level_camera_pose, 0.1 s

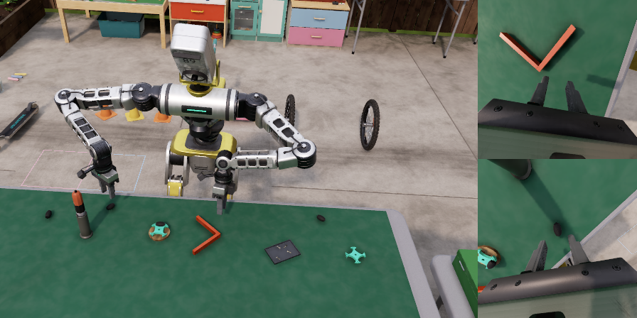R -459 1197 1266, 0 100 0, -77 0 64, 42. L -9 1197 1198, -2 98 -22, 28 22 93, 34. Base. Camera 1286, 3 62 78, 100 -5 0
R385799567500600500423500564042 L498799549498598478528522593034 B500500500

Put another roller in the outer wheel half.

L509800551498598481533519593034
